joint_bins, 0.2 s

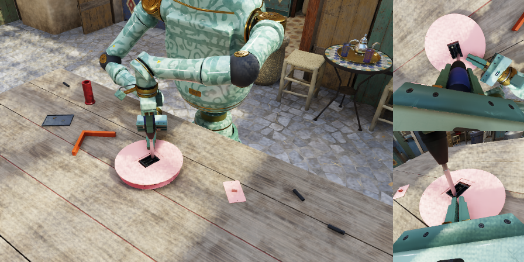R joints 42 34 -90 113 -21 -56 -82, 427 -3 51, 76 54 -37, 58 -81 0, 5. L joints 99 17 -99 97 119 -98 64, 459 30 175, 1 -1 -100, -71 -70 0, 37. Torso joints 308. Base. Camera 1134 675 836, -67 -45 -60, -57 82 1

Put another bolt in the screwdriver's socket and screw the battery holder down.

128 128 128 128 128 128 128 17 128 129 128 130 127 128 129 63 128 128 128 128
